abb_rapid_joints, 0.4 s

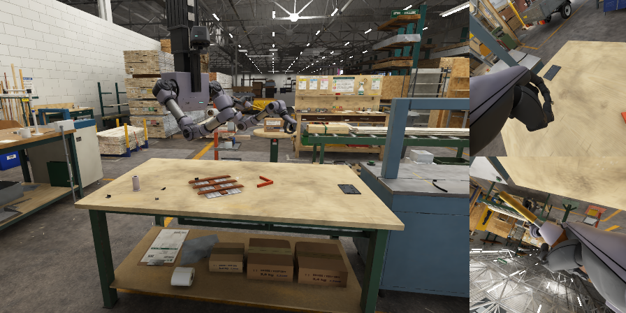R joints 39 -5 81 -90 95 -46, 527 26 1340, 4 80 60, -26 59 -77, 0, tips 35 63 104, 21 37 69, 5 36 69, -11 31 65, -25 29 62. L joints 28 25 96 26 -86 13, 596 406 1068, 1 -12 -99, -99 -14 1, 0, tips 16 -41 108, 21 -52 109, 5 -44 67, -12 -41 60, -27 -39 54. Torso joints 552. Base. Camera 1480 -1182 1384, -64 73 -26, 75 66 0
T_ROB_R: MoveAbsJ [39.0,-4.6,80.7,-90.2,94.7,-46.5], vmax, fine, tool0;
T_ROB_R: g_MoveTo 0.0;
T_ROB_R: Set_thumb [35.4,62.7,103.7];
T_ROB_R: Set_index [21.1,36.9,68.7];
T_ROB_R: Set_middle [5.0,35.6,68.7];
T_ROB_R: Set_ring [-10.5,31.4,64.7];
T_ROB_R: Set_little [-25.3,29.4,61.6];
T_ROB_L: MoveAbsJ [27.8,25.1,96.1,25.8,-86.0,13.1], vmax, fine, tool0;
T_ROB_L: g_MoveTo 0.0;
T_ROB_L: Set_thumb [16.2,-41.0,107.7];
T_ROB_L: Set_index [21.3,-51.8,108.7];
T_ROB_L: Set_middle [5.0,-43.7,67.4];
T_ROB_L: Set_ring [-11.5,-41.2,59.7];
T_ROB_L: Set_little [-27.4,-38.6,53.9];
Set_torso [552.0];
Set_base [0.0,0.0,0.0];

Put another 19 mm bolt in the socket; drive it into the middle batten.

T_ROB_R: MoveAbsJ [26.5,-5.2,82.1,-90.7,94.9,-46.2], vmax, fine, tool0;
T_ROB_R: Set_thumb [34.5,65.5,102.2];
T_ROB_R: Set_index [21.1,44.0,56.7];
T_ROB_R: Set_middle [6.0,45.6,57.8];
T_ROB_R: Set_ring [-10.5,40.5,51.9];
T_ROB_R: Set_little [-26.3,38.5,47.2];
T_ROB_L: MoveAbsJ [20.1,21.2,100.2,35.2,-79.8,17.0], vmax, fine, tool0;
T_ROB_L: Set_thumb [17.7,-44.0,106.5];
T_ROB_L: Set_index [21.4,-48.4,106.9];
T_ROB_L: Set_middle [5.0,-43.7,67.0];
T_ROB_L: Set_ring [-11.4,-40.7,59.9];
T_ROB_L: Set_little [-27.1,-38.7,53.8];
